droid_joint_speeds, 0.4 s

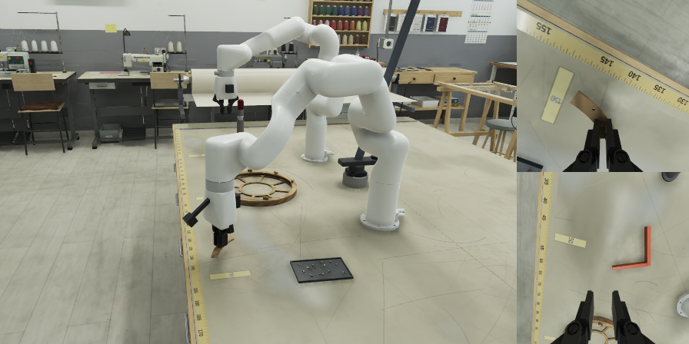R joints 28 -12 -39 126 -8 63 68, 469 -431 231, 0 0 -100, -97 -25 0, 24. L joints -15 29 3 106 -2 45 15, 608 455 67, 0 0 -100, 45 -89 0, 7. Camera 728 1462 645, -20 -91 -35, -98 21 2

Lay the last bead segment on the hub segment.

[0.00, 0.00, 0.00, 0.00, 0.00, 0.00, 0.00, 0.73, 0.25, -0.08, 0.16, 0.00, -0.09, 0.10, 0.37, 1.00]
